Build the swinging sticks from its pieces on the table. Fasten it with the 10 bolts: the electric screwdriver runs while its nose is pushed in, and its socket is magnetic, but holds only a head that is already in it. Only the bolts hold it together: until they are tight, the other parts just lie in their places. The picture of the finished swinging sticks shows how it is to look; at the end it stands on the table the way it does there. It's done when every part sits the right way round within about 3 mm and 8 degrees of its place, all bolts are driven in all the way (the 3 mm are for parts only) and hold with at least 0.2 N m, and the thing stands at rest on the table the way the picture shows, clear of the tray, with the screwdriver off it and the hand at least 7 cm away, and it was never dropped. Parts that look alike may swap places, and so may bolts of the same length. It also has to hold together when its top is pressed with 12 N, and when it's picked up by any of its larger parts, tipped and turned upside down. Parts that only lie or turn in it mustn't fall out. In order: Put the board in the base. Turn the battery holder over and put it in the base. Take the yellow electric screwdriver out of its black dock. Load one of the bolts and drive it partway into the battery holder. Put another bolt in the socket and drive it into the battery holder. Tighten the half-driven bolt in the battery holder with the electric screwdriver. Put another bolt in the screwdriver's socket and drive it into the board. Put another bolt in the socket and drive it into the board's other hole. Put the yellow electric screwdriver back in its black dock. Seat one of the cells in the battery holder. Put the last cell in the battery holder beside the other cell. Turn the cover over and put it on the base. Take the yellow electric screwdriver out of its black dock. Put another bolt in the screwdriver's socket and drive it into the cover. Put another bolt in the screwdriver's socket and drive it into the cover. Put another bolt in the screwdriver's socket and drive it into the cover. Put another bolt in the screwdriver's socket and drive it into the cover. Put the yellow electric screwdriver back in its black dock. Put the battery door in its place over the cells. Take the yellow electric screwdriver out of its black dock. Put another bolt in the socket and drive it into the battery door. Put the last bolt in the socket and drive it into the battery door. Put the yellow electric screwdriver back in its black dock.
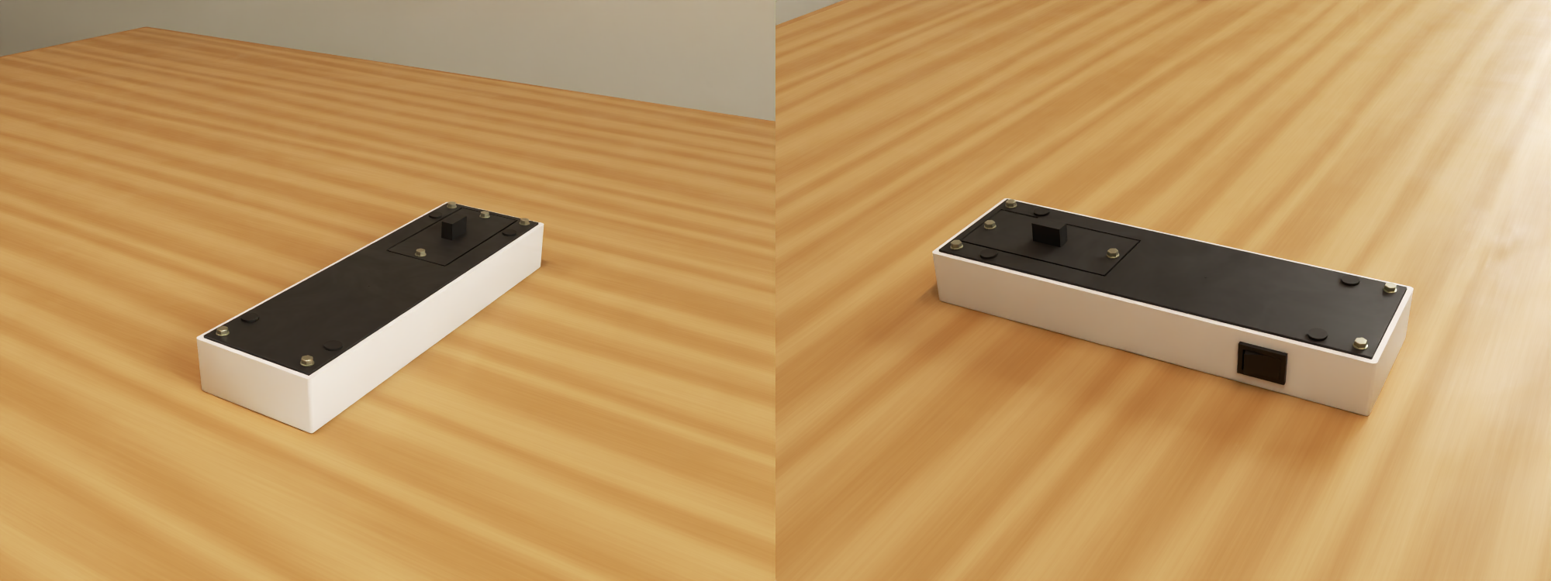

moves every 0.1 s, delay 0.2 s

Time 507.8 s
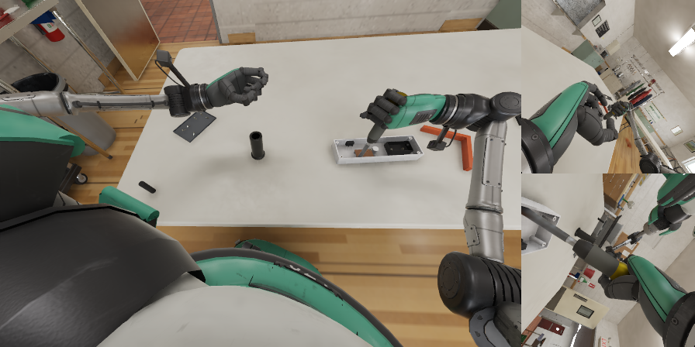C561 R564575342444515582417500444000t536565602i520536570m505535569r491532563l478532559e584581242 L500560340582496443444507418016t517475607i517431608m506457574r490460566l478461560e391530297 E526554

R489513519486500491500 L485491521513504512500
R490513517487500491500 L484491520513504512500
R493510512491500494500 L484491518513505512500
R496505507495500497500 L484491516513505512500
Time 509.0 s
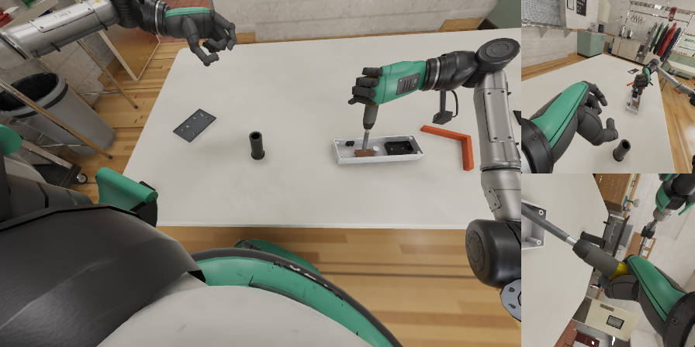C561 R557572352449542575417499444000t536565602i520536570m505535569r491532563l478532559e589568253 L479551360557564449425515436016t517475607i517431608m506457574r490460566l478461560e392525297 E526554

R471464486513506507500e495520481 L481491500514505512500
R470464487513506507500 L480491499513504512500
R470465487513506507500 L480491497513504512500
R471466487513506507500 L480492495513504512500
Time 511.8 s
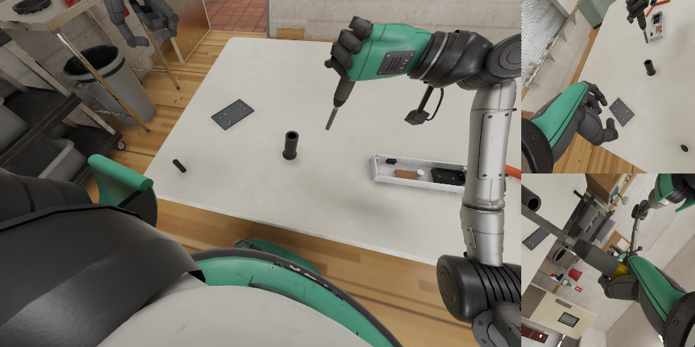C561 R530546344456505590410501456000t536565602i520536570m505535569r491532563l478532559e581585241 L441544352500600500410500456016t517475607i517431608m506457574r490460566l478461560e381529281 E526554

B499501545
Ri502507486 B500500529
hold
hold
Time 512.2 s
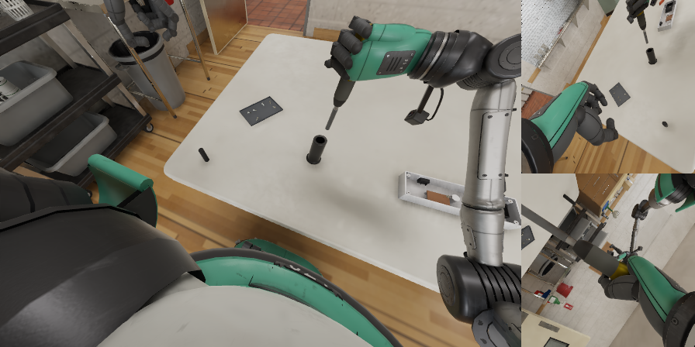C561 R535547343457505590410501457000t536565602i519536570m505535569r491532563l478532559e584586241 L447545352500600500410500457016t517475607i517431608m506457574r490460566l478461560e385530280 E526554

hold
R500499499499500500500
hold
hold
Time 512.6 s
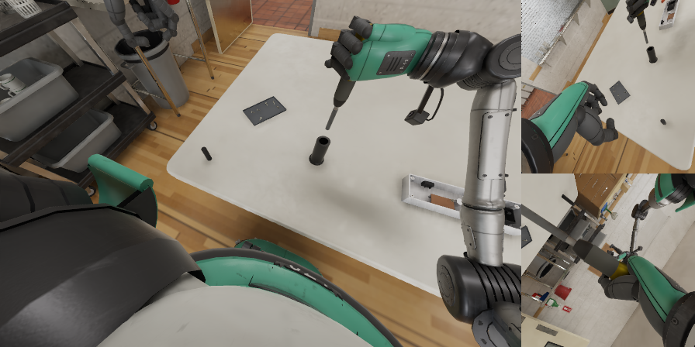C561 R536547342458505591409501458000t536565602i520536570m505535569r491532563l478532559e584586241 L448545353500600500409500458016t517475607i517431608m506457574r490460566l478461560e384530280 E526554

hold
hold
Rm501508490
hold
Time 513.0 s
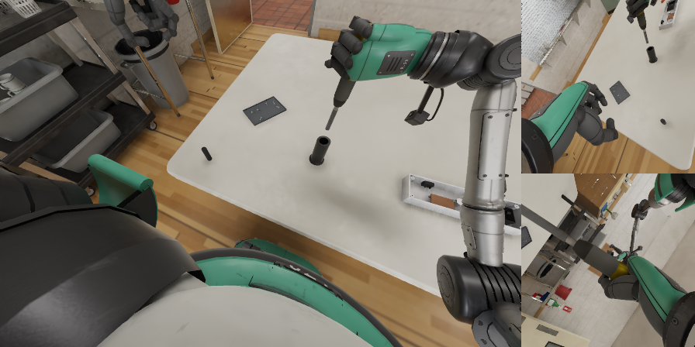C561 R536547342458505591409501458000t536565602i520536570m505535569r491532563l478532559e584586241 L448545353500600500409500458016t517475607i517431608m506457574r490460566l478461560e385530280 E526554

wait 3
R500501500499500499500
R499504500498500499500
R499508501m500508490
R499511501498500499500
R500511500
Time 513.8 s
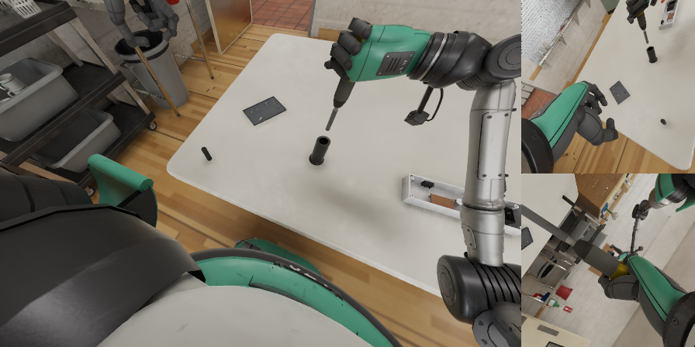C561 R536548342458506591409501458000t536565602i520536570m506535569r491532563l478532559e584586241 L448545353500600500409500458016t517475607i517431608m506457574r490460566l478461560e385530280 E526554

R500508499
R500504499
Rt498505497
hold
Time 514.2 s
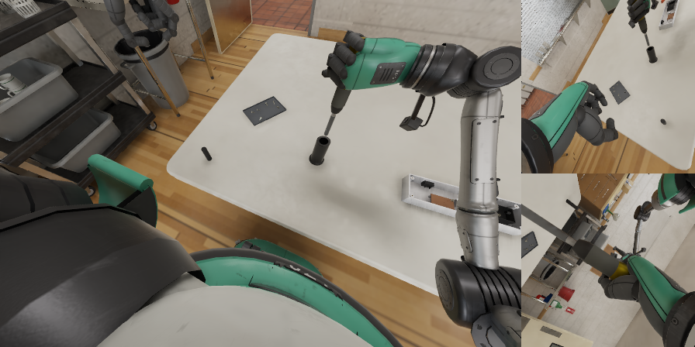C561 R536552343458507591409501458000t536565602i520536570m506535569r491532563l478532559e584587239 L448545353500600500409500458016t517475607i517431608m506457574r490460566l478461560e385530280 E526554

Rm500508489
hold
Ri503507486r500508489
hold
hold
Ri502507486
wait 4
Rt498506497
hold
Rr499509490
R500500500
R500502500
R500506500499499500500
R500509500498499500500
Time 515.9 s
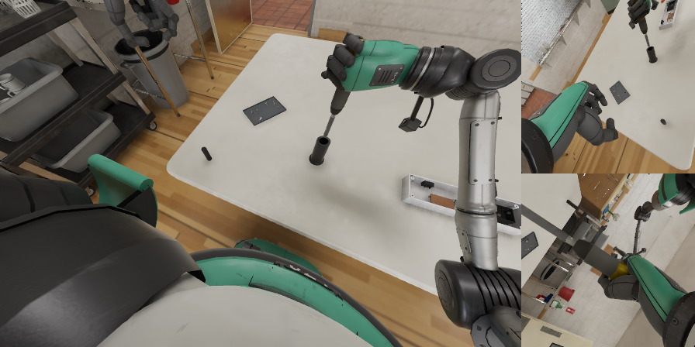C561 R536553343458507591409501458000t536565602i520536570m505535569r491532563l478532559e584587239 L448545353500600500409500458016t517475607i517431608m506457574r490460566l478461560e385530280 E526554

R500512500
R500514500t498506496
R500516499
R500517499
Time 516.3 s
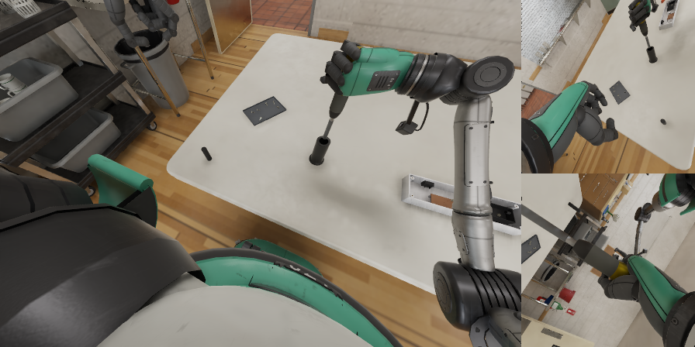C561 R536556343457508590410500457000t536565602i520536570m505535569r491532563l478532559e583588238 L448545353500600500409500458016t517475607i517431608m506457574r490460566l478461560e385530280 E526554

R500521499
R500524500
R499524500t498506496
R499521500i501507486
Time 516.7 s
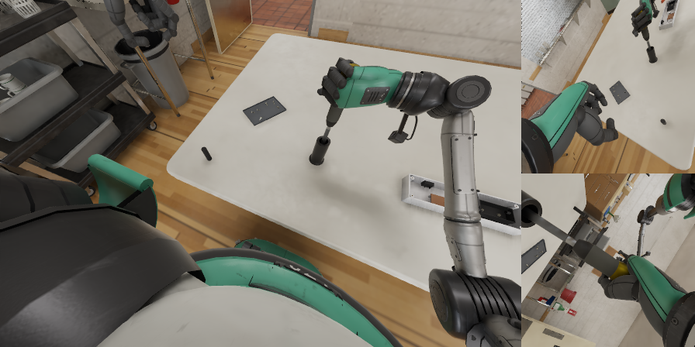C561 R536564343457508590410500457000t536565602i520536570m505535569r491532563l478532559e582590236 L448545353500600500409500458016t517475607i517431608m506457574r490460566l478461560e385530280 E526554

R499517499
R500512499
R500506499
hold
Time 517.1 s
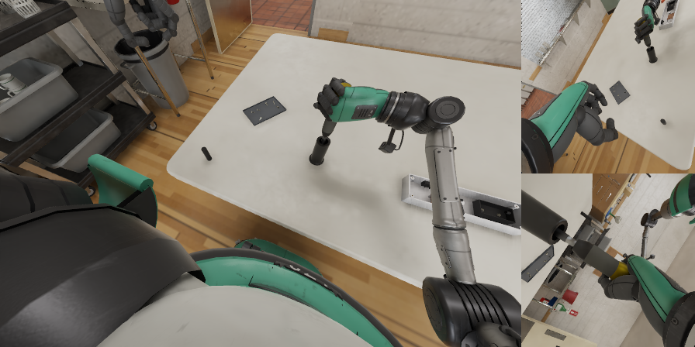C561 R536573343457508590410500457000t536565602i520536570m505535569r491532563l478532559e580592233 L448545353500600500409500458016t517475607i517431608m506457574r490460566l478461560e385530280 E526554

hold
hold
Ri502507486
hold
Rt498506497
Rr500509490
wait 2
R500500500
R500503500
R501505499
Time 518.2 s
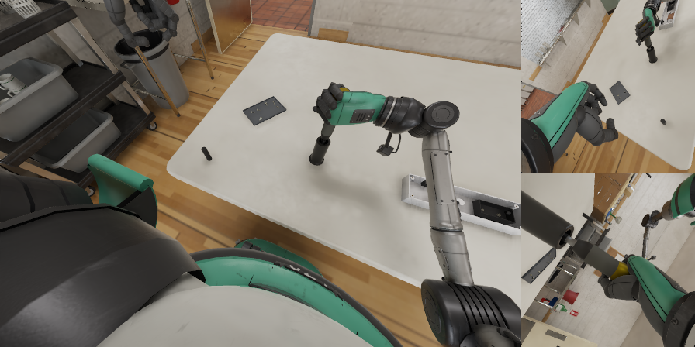C561 R536575343457508590410500457000t536565602i520536570m505535569r491532563l478532559e579593232 L448545353500600500409500458016t517475607i517431608m506457574r490460566l478461560e385530280 E526554

R501506499499501500500
R501505499
R500505500l501509493
R500504500
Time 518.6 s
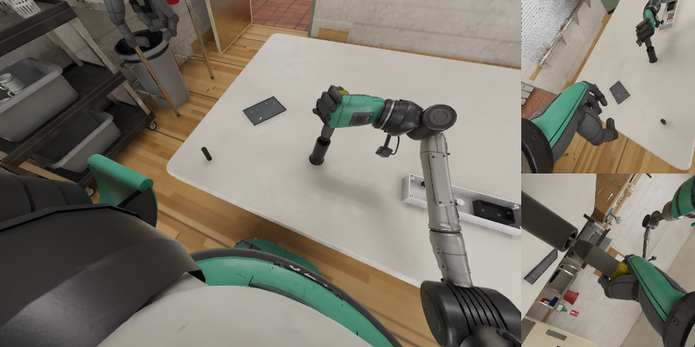C561 R536577343458509590409500458000t536565602i520536570m505535569r491532563l478532559e579593231 L448545353500600500409500458016t517475607i517431608m506457574r490460566l478461560e385530280 E526554

R500503500
R500503499
R500503499
R500503500l500508493
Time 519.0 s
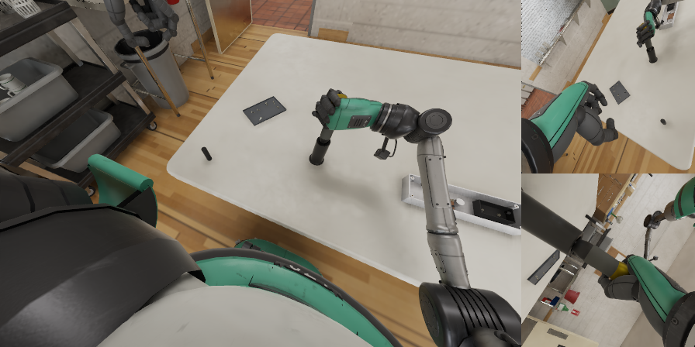C561 R536579343458509590409500458000t536565602i520536570m505535569r491532563l478532559e579594231 L448545353500600500409500458016t517475607i517431608m506457574r490460566l478461560e385530280 E526554

R500502500m501508489
R500503500t498506496
Rr499508490
R500502500
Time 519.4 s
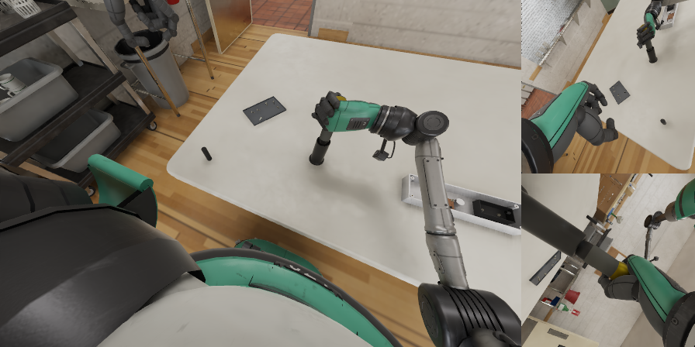C561 R536580343458509590409500458000t536565602i520536570m505535569r491532563l478532559e578594231 L448545353500600500409500458016t517475607i517431608m506457574r490460566l478461560e385530280 E526554

R500502500l500508493
Rm500508489
R500499500
hold
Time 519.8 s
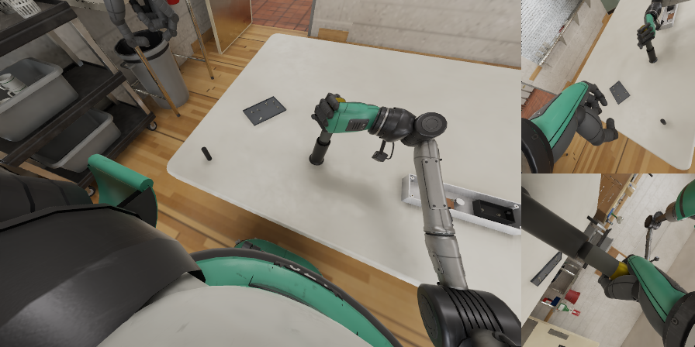C561 R536581343458509590409500458000t536565602i520536570m506535569r491532563l478532559e578594231 L448545353500600500409500458016t517475607i517431608m506457574r490460566l478461560e385530280 E526554

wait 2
Ri503507486
Rl499508493
hold
Rt498500500i500503496m500502497r500503498l500503497
Rt499493507i500499510m500501502r500502500
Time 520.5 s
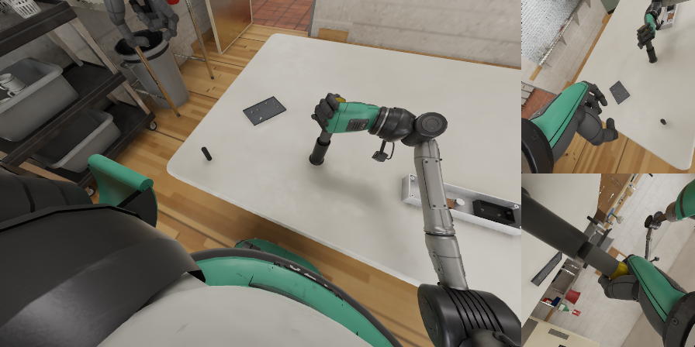C561 R536581343458509590409500458000t536565602i520536570m506535569r491532563l478532559e578594230 L448545353500600500409500458016t517475607i517431608m506457574r490460566l478461560e385530280 E526554

Rt495474519i501508537m500506524r500500511l501500503
Rt488449523i502539554m499535549r498518544l500504525
Rt485442515i503566543m499556550r495554556l497531546
R500500501t489456504i503557517m499561529r497566543l494566538
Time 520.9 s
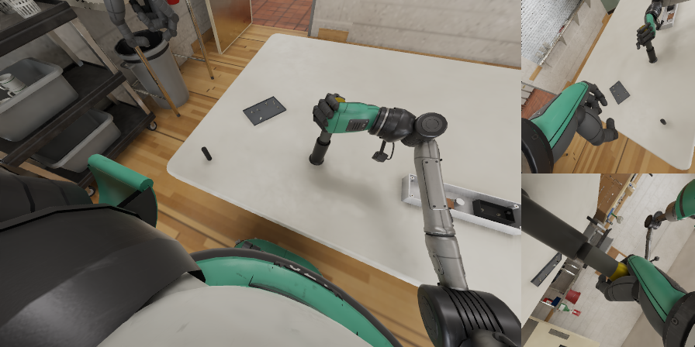C561 R536581343458509590409500458000t534548616i519537595m506537584r491532572l476531564e578594230 L448545353500600500409500458016t517475607i517431608m506457574r490460566l478461560e385530280 E526554

Rt489470496i499533498m500534507r499550514l495564516
Ri498511497m500517500l499538496
Ri498505498m500509499r500513497l502512495
Rl501505497
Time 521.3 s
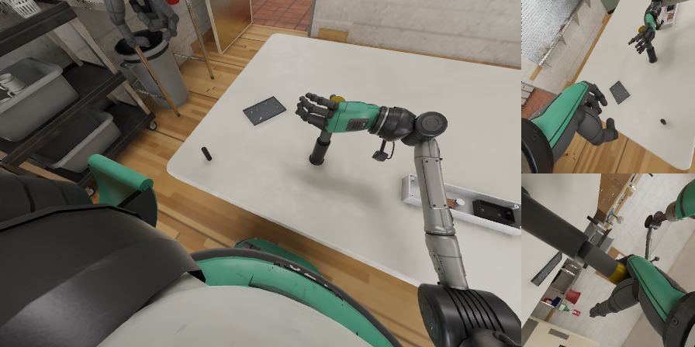C561 R536581343458509590409500458093t518493625i522603625m504599626r487596624l471595607e578594231 L448545353500600500409500458016t517475607i517431608m506457574r490460566l478461560e385530280 E526554

Rl500503499
hold
Rl500501500 E496500
Rl500502499 E479500
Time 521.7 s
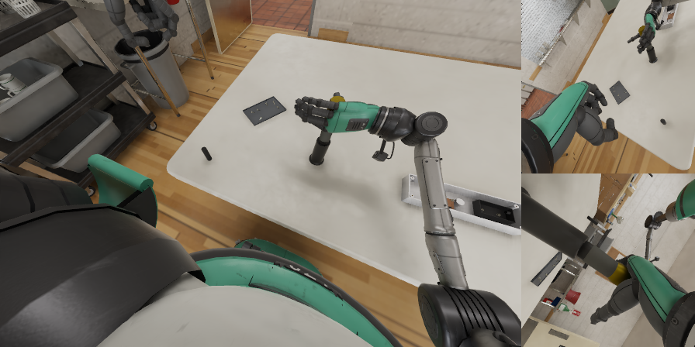C561 R536581343458509590409500458096t515488623i521602625m504606625r487606622l472603603e578594231 L448545353500600500409500458016t517475607i517431608m506457574r490460566l478461560e385530280 E526554

E449500
E414500
E383500
E361501
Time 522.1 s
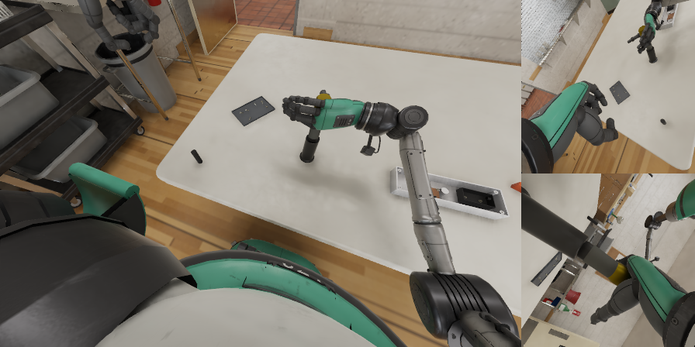C562 R529581345453509588412500452096t515488623i521602625m504606625r487606621l472604602e578594235 L440545349500600500412500452016t517475607i517431608m506457574r490460566l478461560e382530273 E522554

E353501
E360500
E381500
E413500
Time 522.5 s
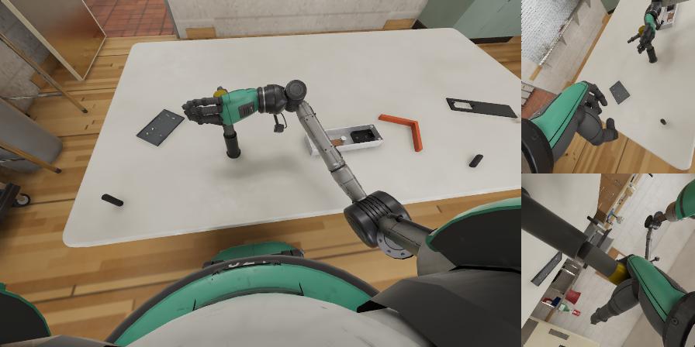C563 R467581342416509553447500415096t515488623i521602625m504606625r487606621l472604602e564594271 L388545302500600500447500415016t517475607i517431608m506457574r490460566l478461560e374530207 E488554

hold
hold
hold
R500500500500500501500
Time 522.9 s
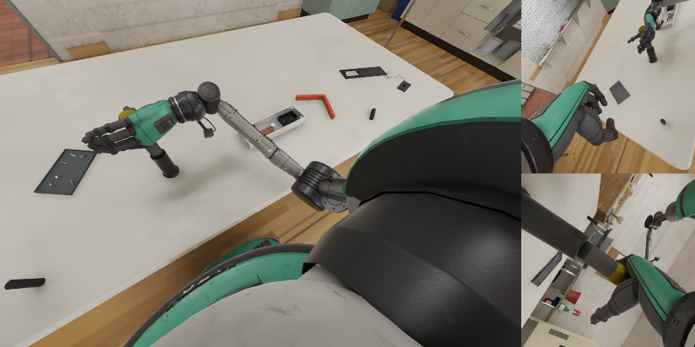C561 R424580319401509514486500401096t515488623i521602625m504606625r487606621l472604602e541594294 L368545250500600500486500401016t517475607i517431608m506457574r490460566l478461560e395530158 E467554

hold
hold
hold
hold
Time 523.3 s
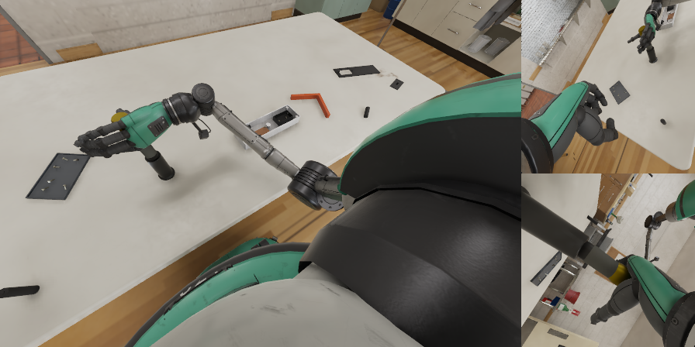C561 R417578320401508512488500401096t515488623i521602625m504606625r487606621l472604602e535592297 L363543250500600500488500401016t517475607i517431608m506457574r490460566l478461560e391528158 E466554

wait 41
Lt500502503i499497505
Lt501510512i498487514
Lt501522517i498473516
Lt500531513i499470509
Lt499527504i501481502
Lt498515499i501490499
Lt498506498
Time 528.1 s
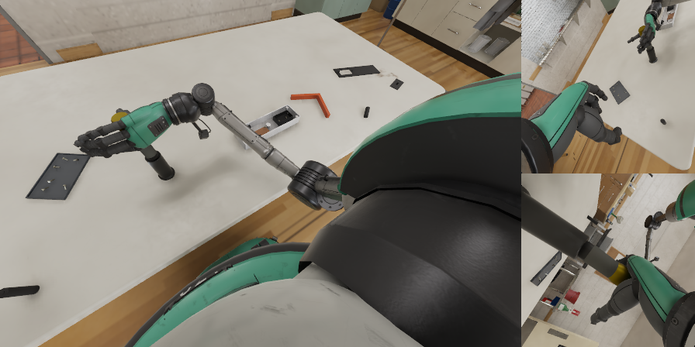C561 R417578320401508512488500401096t515488623i521602625m504606625r487606621l472604602e535592297 L363543250500600500488500401051t518496624i514404625m506457574r490460566l478461560e391528158 E466554

hold
Lt499501500
hold
hold
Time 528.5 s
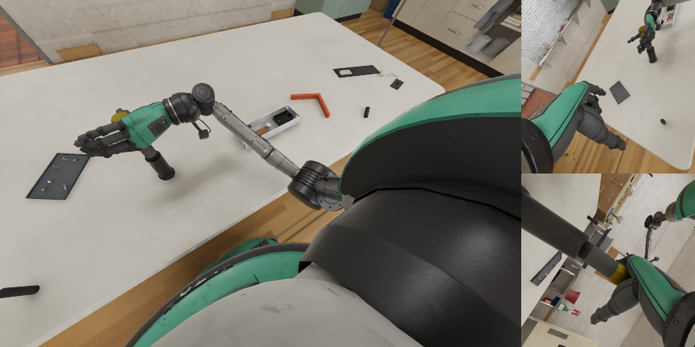C561 R417578320401508512488500401096t515488623i521602625m504606625r487606621l472604602e535592297 L363543250500600500488500401071t515511623i515394624m506457574r490460566l478461560e391528158 E466554

hold
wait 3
R504499499 L498500501501501500500
R510499499 L495501502502503501500t500499500i500501500
R520498498 L489504504503506502500t500498501i500503501
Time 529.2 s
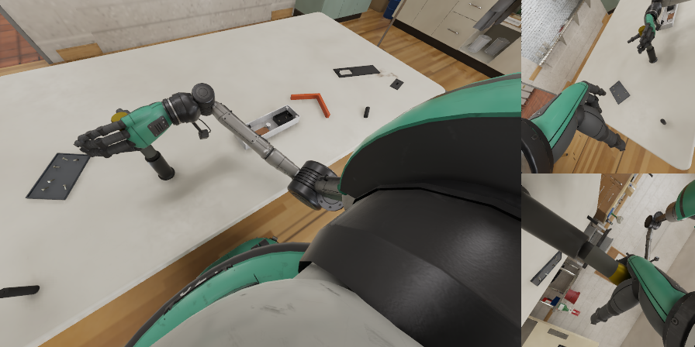C561 R417578320401508512488500401096t515488623i521602625m504606625r487606621l472604602e535592297 L363543250500600500488500401071t515512623i515394624m506457574r490460566l478461560e391528158 E466554

R530496497 L483506507505509503500t500487503i500513503m500500498r500500498l501500499
R540496496 L477508509507512504500t500495501i499505501m500500499r500500499l501500500
R545495494500499499500 L475510509508514505500t500498500i500502500m500500501r500500501
R547495495 L475511508509515505500t500501500i500499500m500500501r500500501
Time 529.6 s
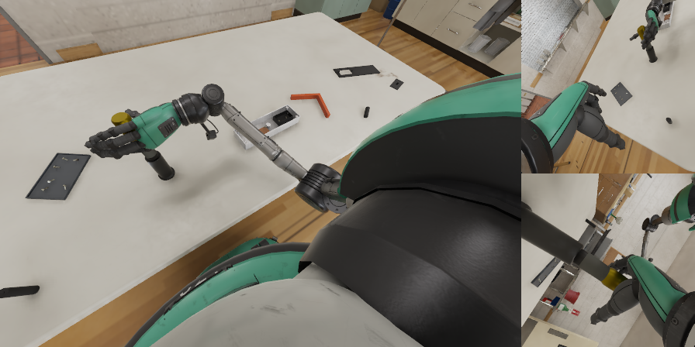C561 R424578319401508512488500401096t515488623i521602625m504606625r487606621l472604602e541593295 L358544252498600504480504402065t515508624i515399625m506457574r490460566l479461559e390528160 E466554

R546494497500500499500 L477511507509516505500t500491502i500510502m500500499r500500499l500500499
R540492504499503498500 L479512506509516505500t501479502i501522502m500500497r500500497l500500497
R531488514498506495500 L481513504509516505500t501470501i501531500m500500497
R521484526497509493500 L484515503509515505500t501475499i502524498m500500497r500500497l501500497
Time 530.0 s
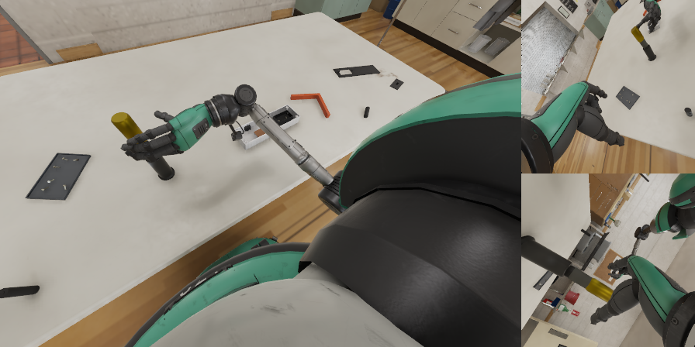C561 R441576317401510512488500401096t515488623i521602625m504606625r487606621l472604602e556593291 L349548255495599515463512408061t515505625i515402626m506457574r490460566l479461559e387527164 E466554

R512482535495512490500 L486515502509515505500t501478496i502521495m500500497
R507481540494514489500 L489515501509515505500t501490497i501508497m500500499l500500499
R506481541494515488500 L491515500509516505500t500497498i499500499m500500502r500500502l500500501
R508480539493515489500 L494517499508516505500t499510501i498488502r499499503l500500503
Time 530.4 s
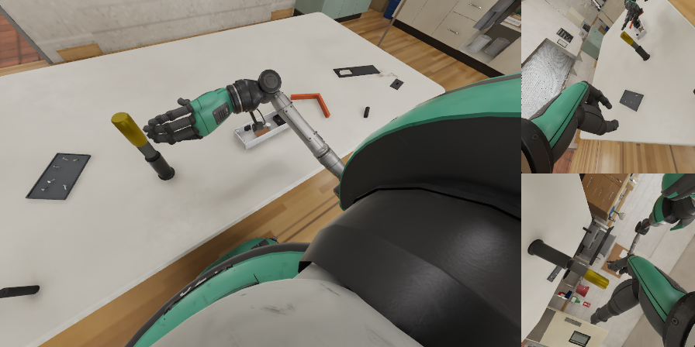C561 R453571327405520523477498403096t515488623i521602625m504606625r487606621l472604602e564590294 L342554258493595530440521422010t516472625i517437625m506457570r490460562l479461556e385526168 E466554

R509480537493515489500 L495517498508516505500t499509501m500500502r499499503l500500504
R511482534492515489500 L498518497509515505500t499510500i499491501m500500502r500500502l500500502
R513484532492516489500 L500518495509515505500t499502500i499497500m500500502l500500501
R514484530492516489500 L503520494508516505500t499505500i499496500m500500502r500500501
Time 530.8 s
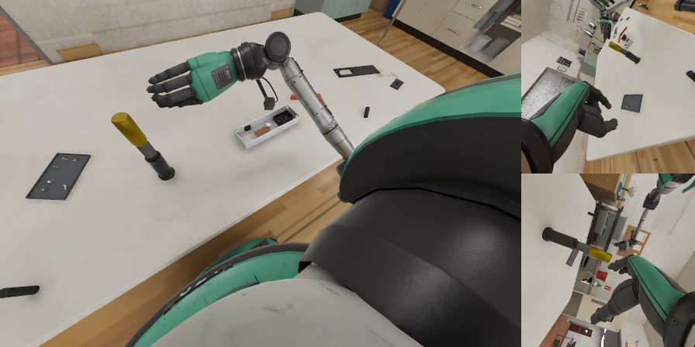C561 R456564343416538538457494410096t515488623i521602625m504606625r487606621l472604602e564583305 L339561258495590543424524440015t516474625i516431625m506457572r490459564l479461558e383526172 E466554

R515484528491515490500 L505519493508516505500t500501500i499500500r500500501
R516485526490515491500 L507520492509516505500
R518486523490515491500 L509520491509515505500t500498500i500501500
R520486521490515491500 L512521490509515505500t500496500i500503500
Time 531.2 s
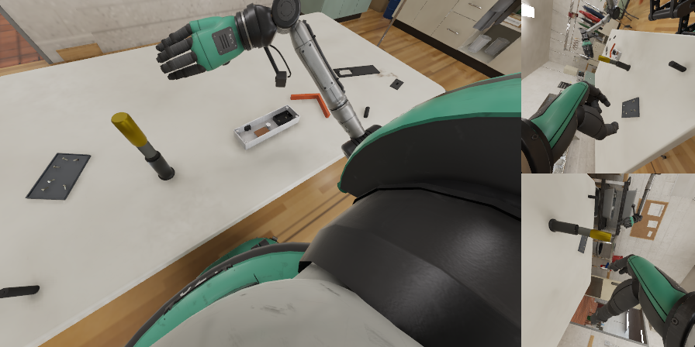C561 R462558356432555549437492422096t515488623i521602625m504606625r487606621l472604602e566575313 L340568256500584555411525462022t515479624i515427625m506457574r490460566l479461559e382528175 E466554

R521486519490515491500 L515521488508516505500t501490498i502509498m500500498r500500498l500500499
R522487517489515492500 L518522487508516504500t501484496i502516496m500500497r500500497l500500497
R524488515489515493500 L519523487508516504500t500502500i500499500m500499501r500500501l500500501
R526489513489515493500 L522524486508516505500r500500502
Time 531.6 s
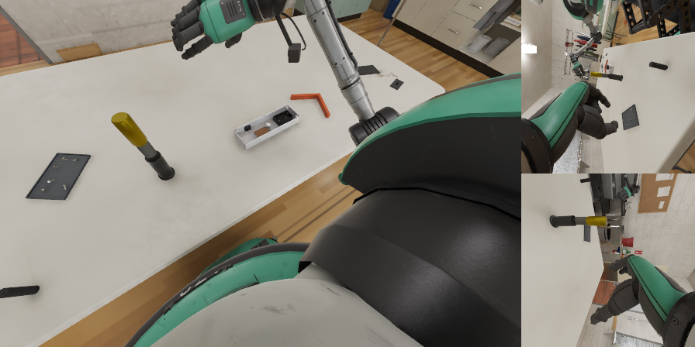C561 R471553365451569552422491439096t515488623i521602625m504606625r487606621l472604602e567567319 L345576253507576564404522485016t515475624i515431625m506457573r490460566l479461559e382529174 E466554

R527489510488515493500 L524524484509516505500m500500502r500500502l500500502
R529489508488515494500 L527524483509516505500
R531490506488516494500 L529525482508515504500
R533491504488515495500 L532525482508515504500
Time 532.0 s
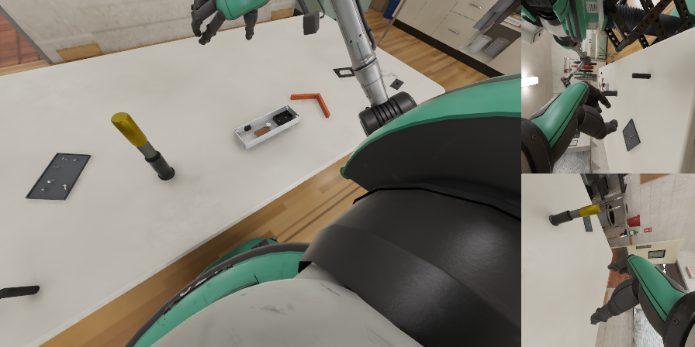C561 R486551368469582548410491457096t515488623i521602625m504606625r487606621l472604602e575563320 L359588244517569570402516508017t515475624i515431625m506456574r490460566l478461560e389532168 E466554

R534493502487515495500 L533526480508516504500
R536494500487515496500 L532524481508515504500
R537494498487515496500 L528521483507513504500
R538495495487515497500 L522516487505509503500
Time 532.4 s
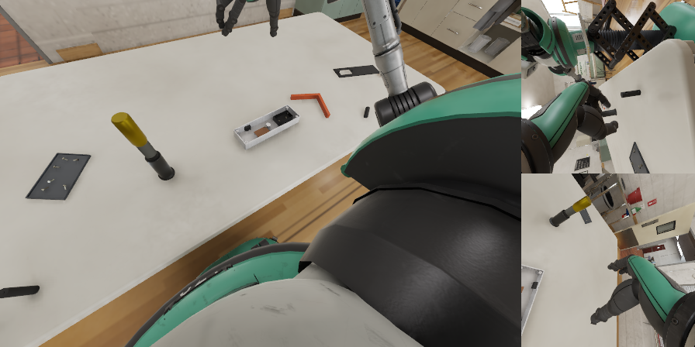C561 R493546372483590540403492477096t515488623i521602625m504606625r487606621l472604602e576555321 L365594241527563573404509528018t515477624i515430625m507457574r490460566l478461560e386530167 E466554

R540496493486515497500 L515511491503506502500
R543497490486515498500 L508506495501504501500
R545497488486515498500
R543498487487514499500
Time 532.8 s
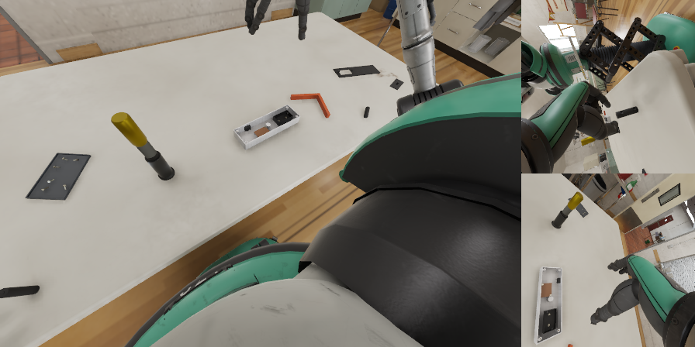C561 R509544370494597525400494499096t515488623i521602625m504606625r487606621l472604602e584551318 L375602234536557574410501543018t515477624i515430625m507457574r490460566l478461560e387529163 E466554

R539498487488513499500
R530499489491510499500e510503489
R521499493494506499500
R511499496496503499500e507496495
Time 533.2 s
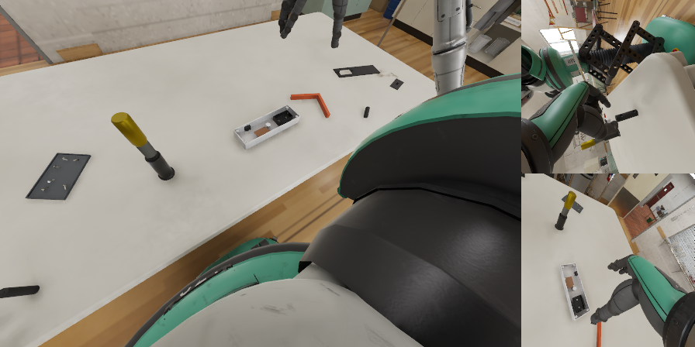C561 R528543364498600506403497523096t515488623i521602625m504606625r487606621l472605602e591553312 L377603234538557573411500546018t515477624i515430625m507457574r490460566l478461560e387530163 E466554

hold
R501500500
hold
hold
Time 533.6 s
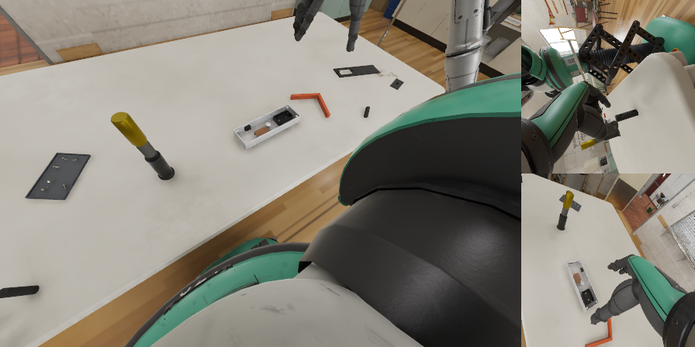C561 R538545359499600500404499528096t515488623i521602625m504606625r487606621l472604602e598554308 L382605230537557573411500545018t515477624i515430625m507457574r490460566l478461560e393531160 E466554

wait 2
E501500
E514500
E539500
E573500
E606500
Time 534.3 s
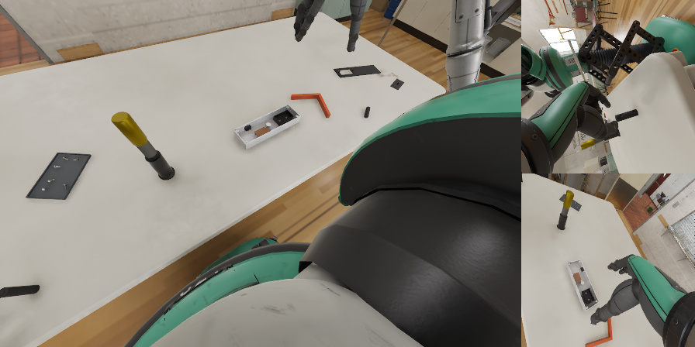C561 R539545359500600499404500528096t515488623i521602625m504606625r487606621l472604602e598554307 L382605231537557573411500545018t515477624i515430625m507457574r490460566l478461560e393532161 E467554

E633500
E651500
E656500
E649500
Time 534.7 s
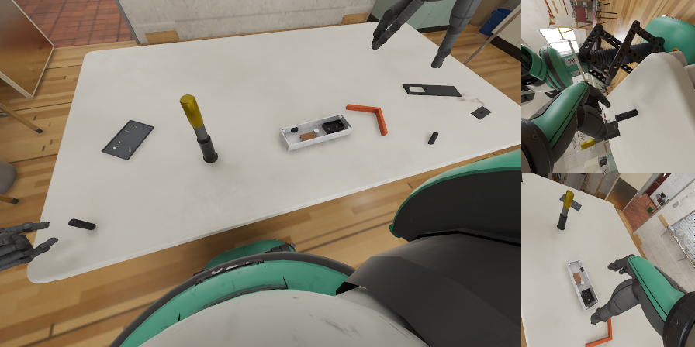C561 R575543343500600500417500555096t515488623i521602625m504606625r487606621l472605602e616552276 L387603266557557559428500570018t515477624i515430625m507457574r490460566l478461560e377530196 E487554

E629500
E599500
E562500
hold
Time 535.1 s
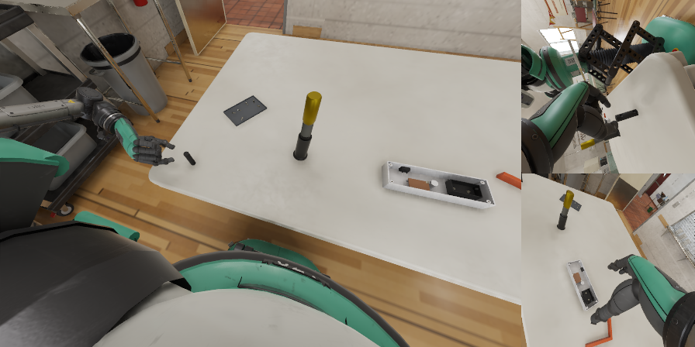C562 R625543281499600500463500593096t515488623i521602625m504606625r487606621l472605602e621552202 L427603325580557516481500598018t515477624i515430625m507457574r490460566l478461560e379530273 E523554

hold
hold
hold
hold
